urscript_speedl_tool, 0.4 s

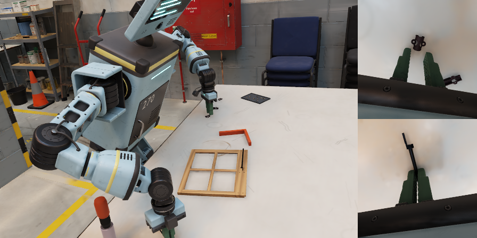R -113 742 740, 0 100 0, 86 0 51, 5. L 89 728 1630, 0 100 0, -33 0 94, 24. Base. Camera 755, -5 42 91, 99 11 0

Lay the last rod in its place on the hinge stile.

speedl(in_tool([-0.002, -0.002, -0.033, 0.00, 0.00, 0.00]), a=5) # right
rq_move(244) # right
speedl(in_tool([0.000, 0.000, 0.000, 0.00, 0.00, 0.00]), a=5) # left
rq_move(200) # left
set_base([0.000, 0.000, 0.000])
